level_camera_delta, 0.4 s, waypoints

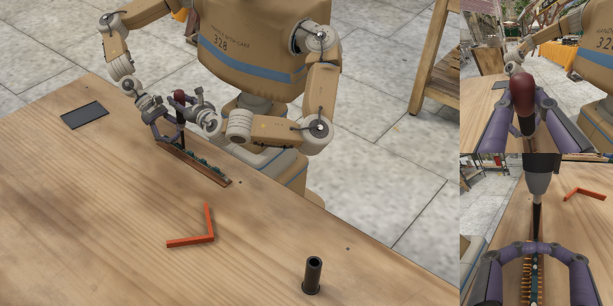R -186 1122 1307, 64 50 -58, -67 0 -74, 0, tips 0 -6 130, 0 5 130. L -154 952 1311, -49 14 86, 87 -1 49, 13, tips 0 -7 150, 0 -37 157. Base. Camera 1178, -1 67 74, 100 1 0

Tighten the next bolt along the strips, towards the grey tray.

R500500500499500501500t500501499i500496498 L499503500500500501487t508449458i492562484 B500500500
